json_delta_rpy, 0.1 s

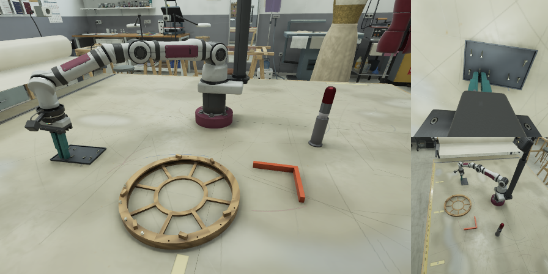R 388 -450 16, 0 -11 -99, -7 99 -11, 6. Camera 882 136 418, -85 -17 -49, -19 98 -1

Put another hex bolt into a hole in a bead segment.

{"arm": {"position": {"x": 0.1, "y": 0.2, "z": 3.9}, "grip": 0.00}}
